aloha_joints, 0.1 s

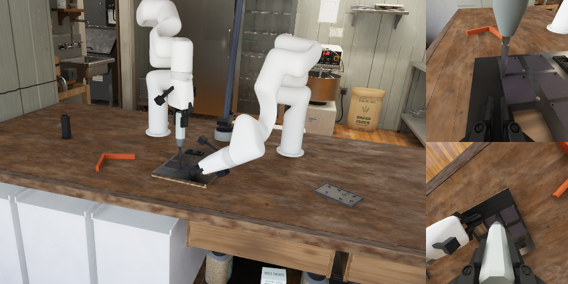R joints 44 3 -11 116 1 61 66, 462 -63 218, 1 1 -100, -55 -84 -1, 34. L joints 7 34 12 116 72 55 -143, 493 15 42, -18 -82 -54, -98 21 0, 12. Camera 1652 373 604, -91 -24 -35, -27 96 5
[0.126, 0.598, 0.202, 2.027, 1.252, 0.952, -2.493, 0.13, 0.773, 0.048, -0.190, 2.017, 0.010, 1.070, 1.156, 0.38]

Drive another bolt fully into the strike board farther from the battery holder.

[0.129, 0.604, 0.202, 2.028, 1.256, 0.944, -2.496, 0.13, 0.771, 0.048, -0.192, 2.016, 0.012, 1.070, 1.152, 0.00]
